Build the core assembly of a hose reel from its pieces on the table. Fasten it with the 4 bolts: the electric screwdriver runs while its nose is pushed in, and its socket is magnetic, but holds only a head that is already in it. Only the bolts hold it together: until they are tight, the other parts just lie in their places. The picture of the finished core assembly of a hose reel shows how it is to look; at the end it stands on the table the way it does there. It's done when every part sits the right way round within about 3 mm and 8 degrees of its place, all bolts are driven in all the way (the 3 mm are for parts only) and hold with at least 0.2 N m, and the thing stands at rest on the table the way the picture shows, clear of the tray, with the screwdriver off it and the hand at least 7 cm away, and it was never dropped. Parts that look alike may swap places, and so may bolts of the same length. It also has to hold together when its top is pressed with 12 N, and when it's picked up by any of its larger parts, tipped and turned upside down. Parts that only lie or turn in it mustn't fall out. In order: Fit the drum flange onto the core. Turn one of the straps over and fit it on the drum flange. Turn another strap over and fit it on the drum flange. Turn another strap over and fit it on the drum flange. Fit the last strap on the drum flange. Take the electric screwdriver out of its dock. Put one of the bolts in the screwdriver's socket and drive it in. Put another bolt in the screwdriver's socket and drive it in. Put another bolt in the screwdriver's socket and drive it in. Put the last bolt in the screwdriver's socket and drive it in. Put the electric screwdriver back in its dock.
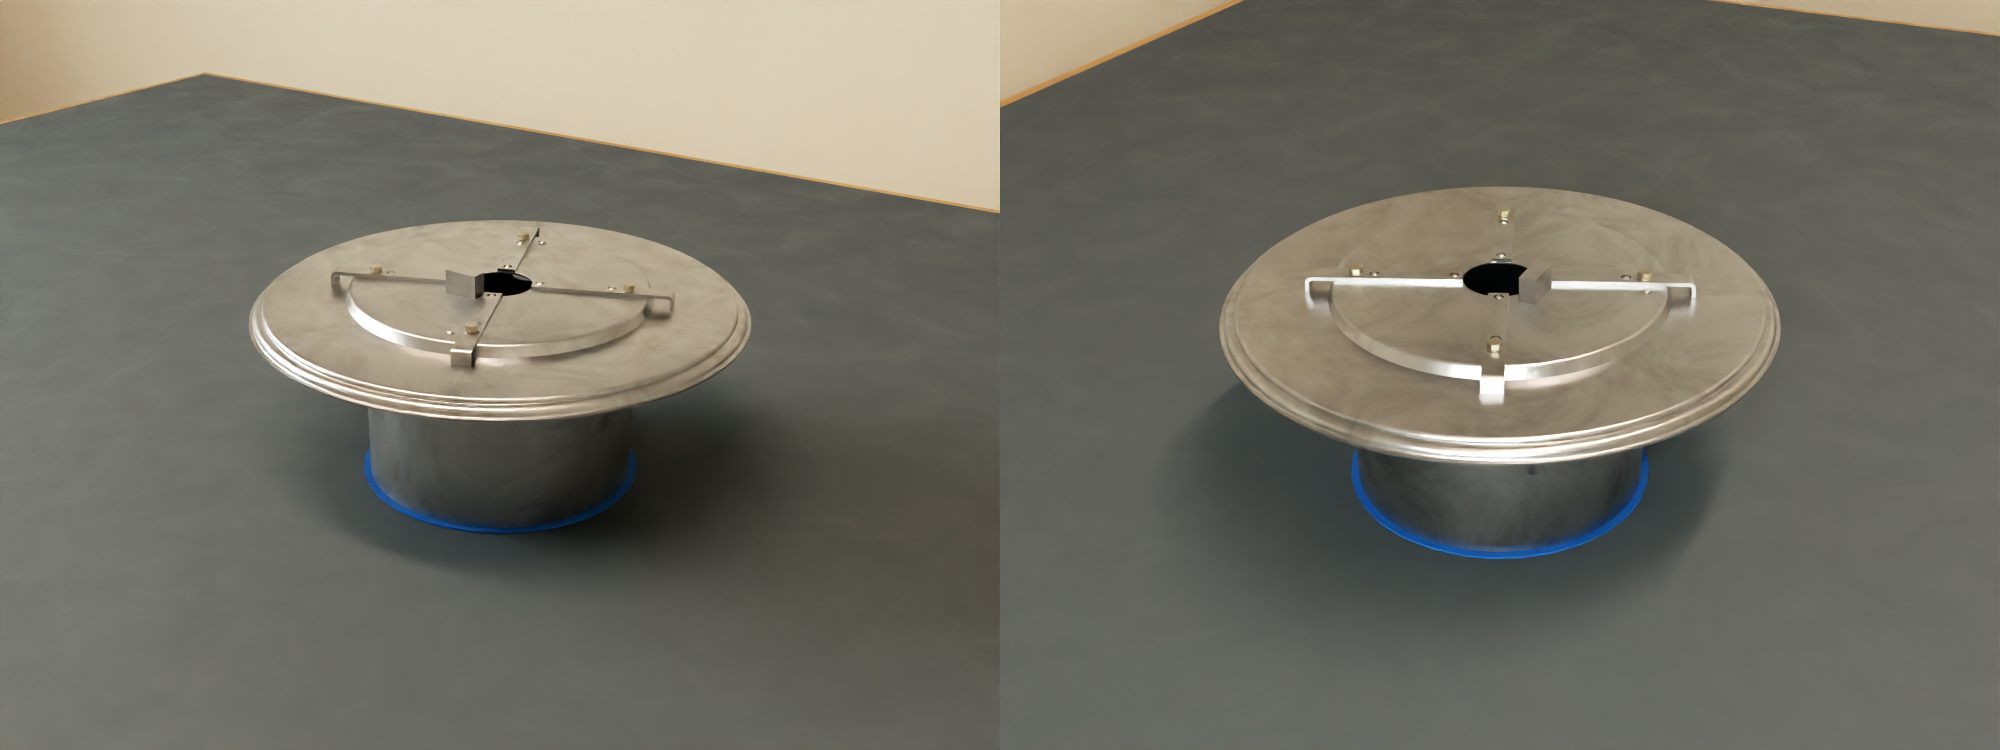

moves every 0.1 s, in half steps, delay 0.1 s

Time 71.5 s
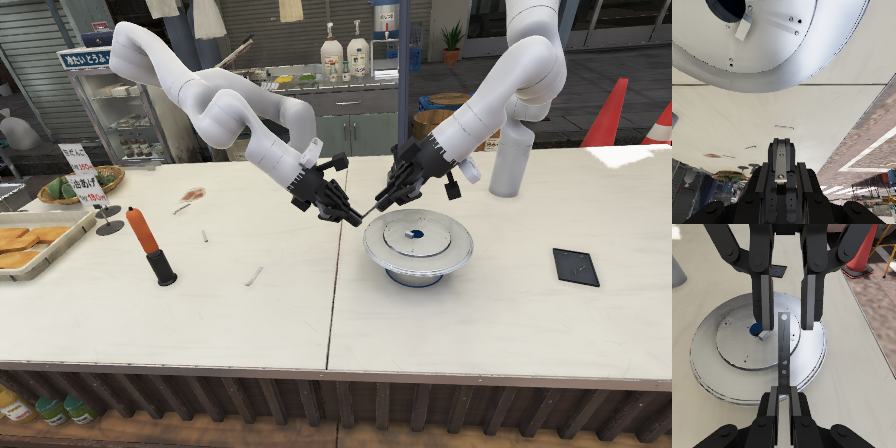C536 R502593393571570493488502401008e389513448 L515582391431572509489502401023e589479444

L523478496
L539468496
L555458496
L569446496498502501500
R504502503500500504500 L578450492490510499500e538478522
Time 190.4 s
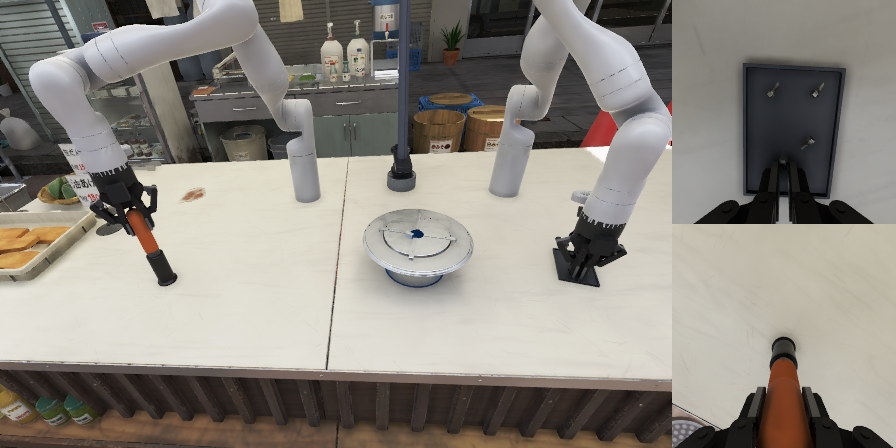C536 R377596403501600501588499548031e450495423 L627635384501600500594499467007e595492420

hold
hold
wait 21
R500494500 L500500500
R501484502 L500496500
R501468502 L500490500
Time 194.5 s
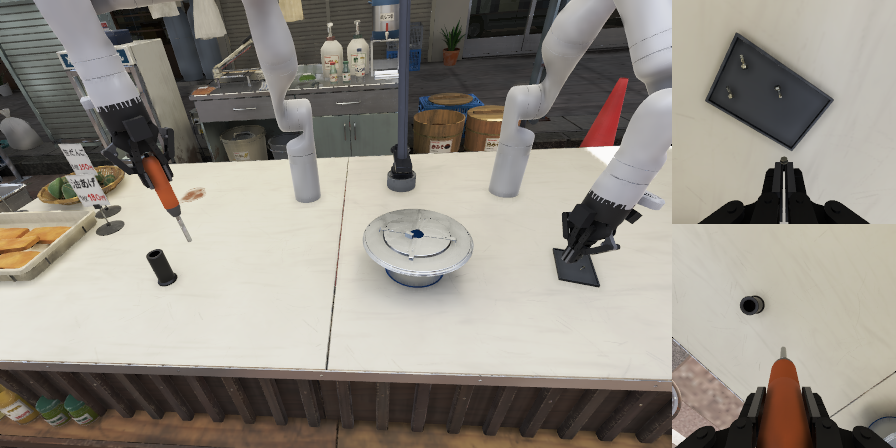C536 R403566401509600500568494573031e464479442 L618623385482598501514503401002e625479428

R589496491497472490500 L483488498486554512500
R588492489495470491500e529484532 L482488501486554512500
R588492489495470491500 L481488499486554512500
R586492490495472491500 L479490500484556512500
R587494492495472491500 L480490502484556512500
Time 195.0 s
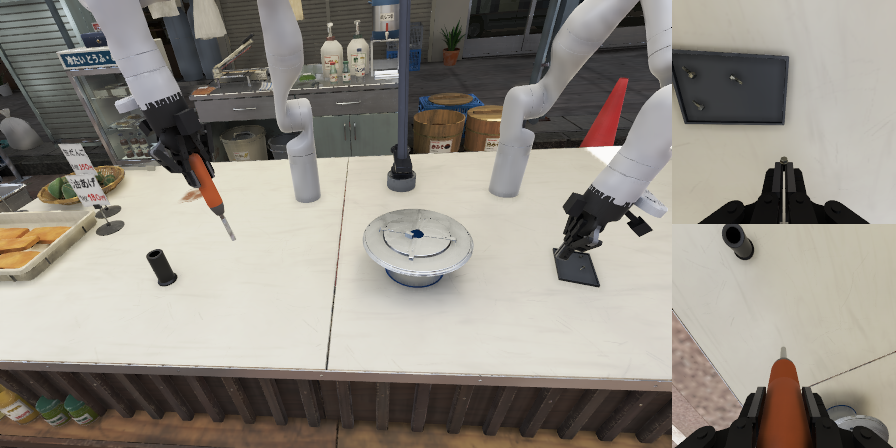C536 R427565398517599499545493589031e472474450 L613620385472596501463491407002e638479429

R590492493493472492500 L480490502484554512500
R592494496492472491500 L482492501482552513500
R591494495492472491500 L481492499480552514500
R593496494492472491500 L483492498479552512500
R596496492491470492500 L482490496477554513500e548512500
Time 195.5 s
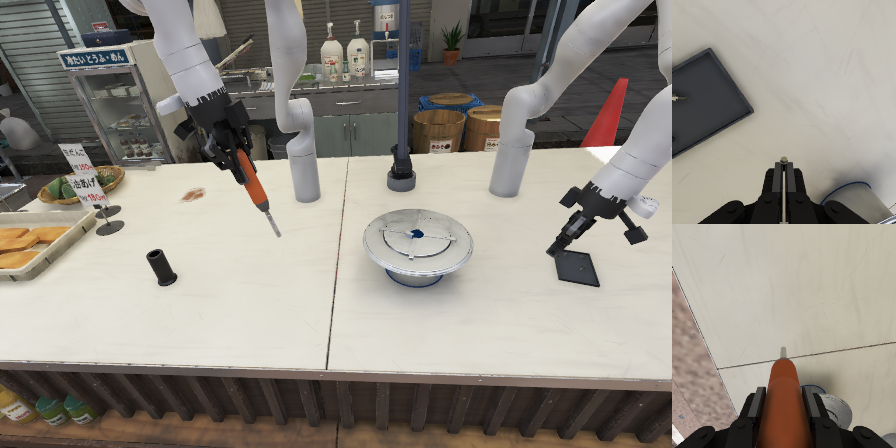C536 R451564396524597499520496598031e476470460 L608617386463593502425472440002e648480429

R596496492491470492500 L483488498476556514500
R596496492491470492500e516496521 L481488499476554514500
R596492492489472492500 L480490502475554512500
R595490490488472491500 L482490501473552513500
R595490490488472491500 L482490501471552514500
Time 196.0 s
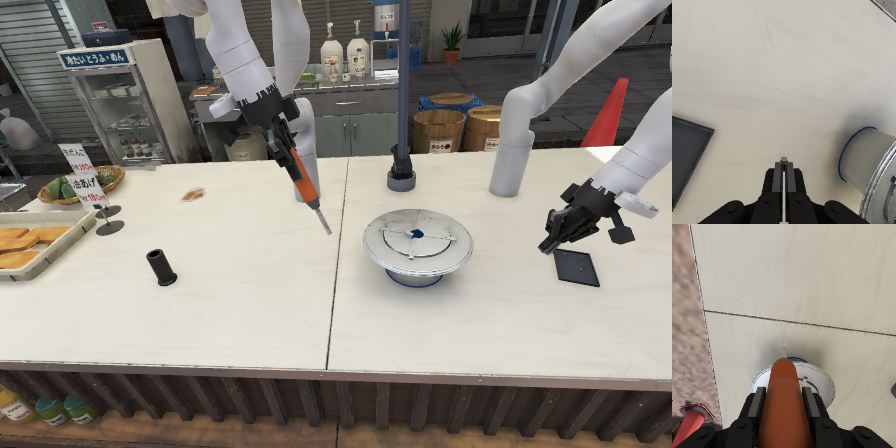C536 R476564393531595498493504600031e480468466 L604614385454589503411455491002e659483430

R596490492488470491500 L479490500471552514500
R598490491488472491500 L478490501471552514500
R600494490488472491500 L478488498468550513500
R600496490486472492500 L479488500468550513500
R599496492486472492500e522504502 L481490499468550513500
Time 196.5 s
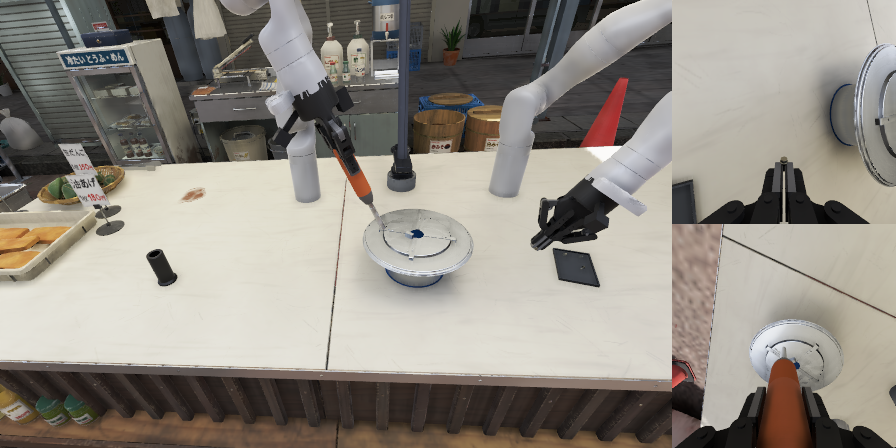C536 R503562390539592498467516593031e483468468 L598612385445584503426450545002e671489430

R597494496486472492500 L481490499467548514500
R597492496486472492500 L481490499465548515500
R596490494483474491500 L480490502464548513500
R595494493483474491500 L479490500464546513500
R593498494483474491500 L479490500464544513500
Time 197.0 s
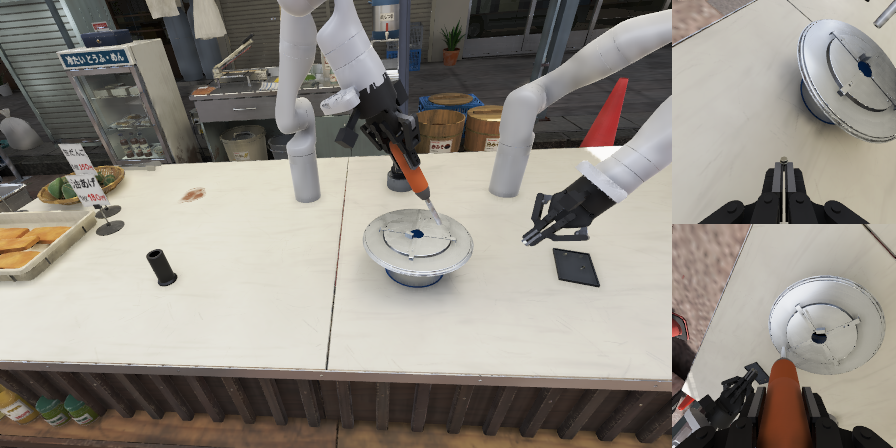C536 R529561389546589497446530579031e488470468 L593609385437578505462465586002e684498429

R594496495483474491500 L482488501464544513500
R590500497486476492500e529512490 L482486501466540512500
R576504496487482493500 L483486498472532511500
R555512496491488496500 L484488500479524507500
R532516496495494496500 L487488501487514505500
